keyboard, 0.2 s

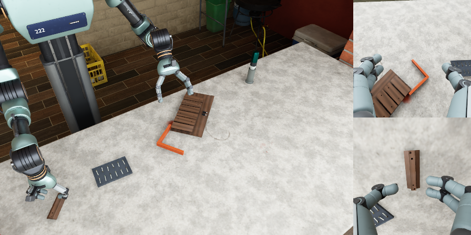R -452 899 497, 0 100 0, -99 0 10, 45, tips 0 -32 129, 12 31 131, -12 31 131. L -5 704 840, 26 71 -66, -93 0 -38, 112, tips 0 66 145, 12 -64 147, -12 -63 147. Base. Camera 964, 0 70 71, 100 0 0

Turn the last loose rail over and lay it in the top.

R> f8
